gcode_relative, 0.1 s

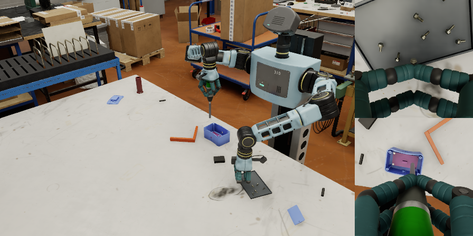R 417 -133 262, 0 0 -100, 17 -99 0, 0, tips 21 -3 125, 19 8 128, -19 9 128, -19 -13 130. L 561 217 26, 5 -2 -100, 65 76 1, 0, tips 19 4 108, 19 -5 108, -19 -5 109, -19 5 109. Base. Camera 1330 863 929, -50 -70 -51, -79 61 -6

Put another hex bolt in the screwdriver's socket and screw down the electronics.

T2 G91 G1 X-1.9 Y-1.9 Z0.7 A0.3 B-0.7 C-8.2 S0.0
